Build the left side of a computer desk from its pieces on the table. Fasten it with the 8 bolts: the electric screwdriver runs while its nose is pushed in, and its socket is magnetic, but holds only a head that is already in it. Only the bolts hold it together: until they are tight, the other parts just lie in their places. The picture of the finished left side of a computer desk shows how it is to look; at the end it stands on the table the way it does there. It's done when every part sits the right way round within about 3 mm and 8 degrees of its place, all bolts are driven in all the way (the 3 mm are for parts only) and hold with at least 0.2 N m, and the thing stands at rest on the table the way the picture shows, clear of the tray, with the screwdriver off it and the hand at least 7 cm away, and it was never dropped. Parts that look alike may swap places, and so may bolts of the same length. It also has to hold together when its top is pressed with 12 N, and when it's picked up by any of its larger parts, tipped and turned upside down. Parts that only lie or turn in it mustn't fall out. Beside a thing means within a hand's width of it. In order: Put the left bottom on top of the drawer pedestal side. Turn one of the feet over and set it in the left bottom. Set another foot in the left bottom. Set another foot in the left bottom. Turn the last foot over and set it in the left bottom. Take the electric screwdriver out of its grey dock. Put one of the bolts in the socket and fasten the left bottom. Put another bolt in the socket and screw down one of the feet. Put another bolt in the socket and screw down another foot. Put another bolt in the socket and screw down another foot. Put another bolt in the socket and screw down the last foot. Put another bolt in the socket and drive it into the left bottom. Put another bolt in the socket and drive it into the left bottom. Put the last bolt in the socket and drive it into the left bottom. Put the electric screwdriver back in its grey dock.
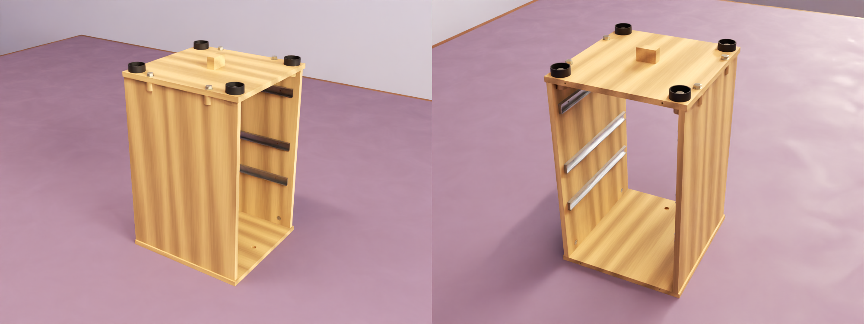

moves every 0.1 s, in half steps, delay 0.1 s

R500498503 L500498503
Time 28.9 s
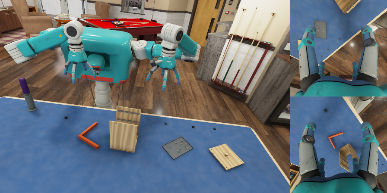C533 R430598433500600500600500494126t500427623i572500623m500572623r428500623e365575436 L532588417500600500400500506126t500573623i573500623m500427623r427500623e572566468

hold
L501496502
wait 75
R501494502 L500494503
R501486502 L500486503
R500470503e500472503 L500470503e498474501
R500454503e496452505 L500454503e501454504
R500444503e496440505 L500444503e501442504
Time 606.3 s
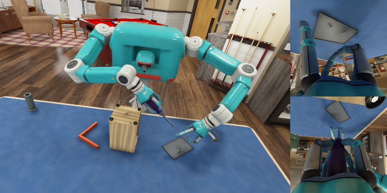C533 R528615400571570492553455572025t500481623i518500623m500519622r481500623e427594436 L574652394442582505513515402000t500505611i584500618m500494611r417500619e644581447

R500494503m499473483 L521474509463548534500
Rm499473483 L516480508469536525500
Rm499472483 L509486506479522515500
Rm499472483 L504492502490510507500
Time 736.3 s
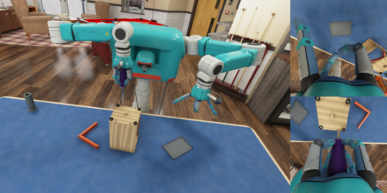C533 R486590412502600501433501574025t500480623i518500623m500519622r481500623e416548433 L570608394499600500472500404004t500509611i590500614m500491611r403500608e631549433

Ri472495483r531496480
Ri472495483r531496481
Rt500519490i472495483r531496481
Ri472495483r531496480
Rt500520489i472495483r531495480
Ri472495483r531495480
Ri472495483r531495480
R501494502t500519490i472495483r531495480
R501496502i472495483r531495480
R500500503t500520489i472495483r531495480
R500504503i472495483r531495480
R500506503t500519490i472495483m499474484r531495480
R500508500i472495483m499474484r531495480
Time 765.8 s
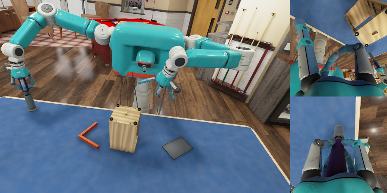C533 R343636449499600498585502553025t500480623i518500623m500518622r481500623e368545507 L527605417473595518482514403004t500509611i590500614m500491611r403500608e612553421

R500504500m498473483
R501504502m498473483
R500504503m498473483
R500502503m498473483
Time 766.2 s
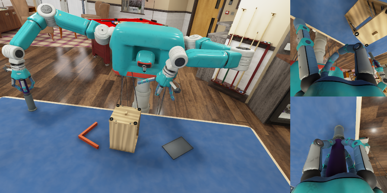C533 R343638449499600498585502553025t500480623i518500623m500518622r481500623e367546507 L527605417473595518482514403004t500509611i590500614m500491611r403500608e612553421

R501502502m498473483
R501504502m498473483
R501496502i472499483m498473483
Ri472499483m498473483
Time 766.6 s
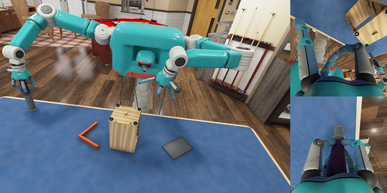C533 R343638449499600498585502553025t500480623i518500623m500518622r481500623e367546506 L527604418473595518482514403004t500509611i590500614m500491611r403500608e612553421

Ri472499483m498473483
Ri472499483m498473483
Ri472499483m498473483
Ri472499483m498473483
Ri472499483m498473483
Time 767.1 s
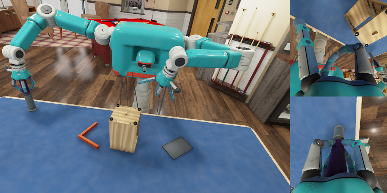C533 R343638449499600498585502553025t500480623i518500623m500518622r481500623e367546507 L527605417473595518482514403004t500509611i590500614m500491611r403500608e612553421

Ri472499483m498473483
Ri472499483m498473483
Ri472499483m498473483
Ri472499483m498473483
Ri472499483m498473483
Ri472499483m498473483r532499478
Ri472499483m498473483r532499478
Ri472499483m498473483r532499478
Rt500512495i482499491m499483491r521499489
Rt500502499i497500499m500497499r504500499
R501498502t500499500i501500500m500501500r499500500
Rt500498500i502500500m500502500r498500500
Rt500497500i503500500m500503500r497500500
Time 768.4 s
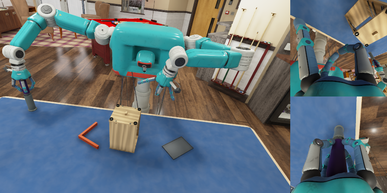C533 R343638449499600498585502553028t500478623i520500624m500520622r479500624e367546507 L527604418473595518482514403004t500509611i590500614m500491611r403500608e612553421

Rt500494500i507500500m500506500r494500500
Rt500485499i516500499m500515500r485500499
Rt500484500i518500500m500517501r483500500
hold
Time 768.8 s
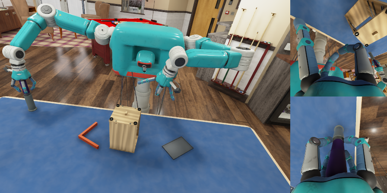C533 R343638449499600498585502553054t500465623i533500623m500532623r467500623e367546507 L527605418473595518482514403004t500509611i590500614m500491611r403500608e612553421

Rt500495500i507500500r493500500
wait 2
Rm500501500
hold
R500494500
R500488500
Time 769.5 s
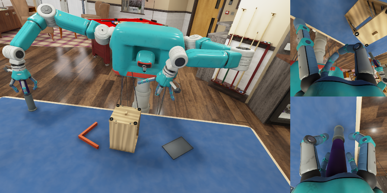C533 R343638449499600498585502553066t500460623i540500623m500539623r460500623e367546507 L527604418473595518482514403004t500509611i590500614m500491611r403500608e612553421

R501474502
R501456502
R500438503
R498424501
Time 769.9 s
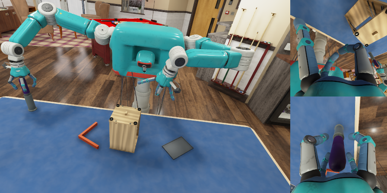C533 R343630449499600498585502553066t500460623i540500623m500540623r460500623e368543509 L527605418473595518482514403004t500509611i590500614m500491611r403500608e612553421

R500418500
R501420502
R502432503
R501450502
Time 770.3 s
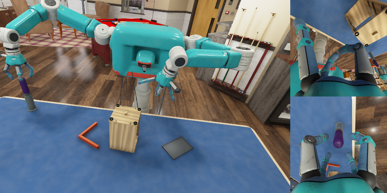C533 R343614449499600498585502553066t500460623i540500623m500540623r460500623e370537514 L527604418473595518482514403004t500509611i590500614m500491611r403500608e612553421

R500470500
R500486500
hold
hold
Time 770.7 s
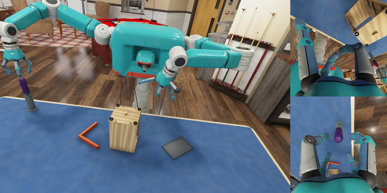C533 R344610449499600498585502553066t500460623i540500623m500540623r460500623e371537514 L527605417473595518482514403004t500509611i590500614m500491611r403500608e612553421

hold
hold
hold
hold
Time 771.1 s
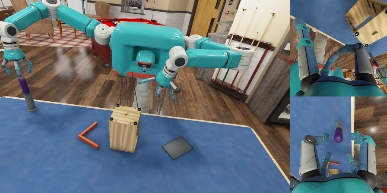C533 R343610449499600498585502553066t500460623i540500623m500540623r460500623e371537514 L527605418473595518482514403004t500509611i590500614m500491611r403500608e612553421

hold
hold
hold
hold
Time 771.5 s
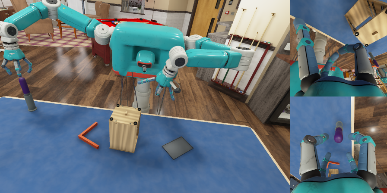C533 R343610449499600498585502553066t500460623i540500623m500540623r460500623e371537514 L527604418473595518482514403004t500509611i590500614m500491611r403500608e612553421

done
